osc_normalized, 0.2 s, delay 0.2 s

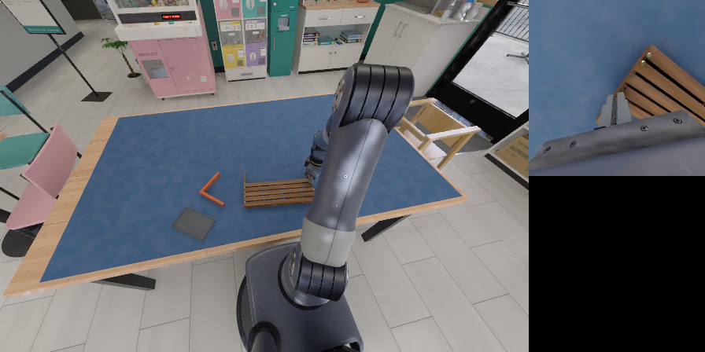R 426 -166 40, -1 0 -100, -69 72 1, 6. Base. Camera 13 138 687, 59 -12 -80, -20 -98 0

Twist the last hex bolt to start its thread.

[0.000, 0.000, 0.000, 0.000, 0.000, 0.000, 0.94, 0.000, 0.000, 0.000]
